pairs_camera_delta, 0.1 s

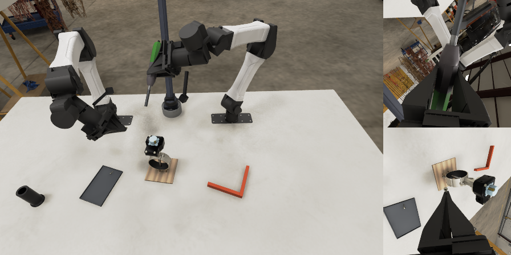R -248 3 721, 63 60 50, 77 -37 -52, 2. L -134 -184 682, -91 -3 40, -40 -5 -91, 30. Camera 717, -3 -66 -75

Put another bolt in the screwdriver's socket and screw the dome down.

R: position x=+12 y=-1 z=-4 rotation rx=+6.3 ry=+3.9 rz=-0.9 grip=-2 | L: position x=+0 y=+0 z=+0 grip=-10
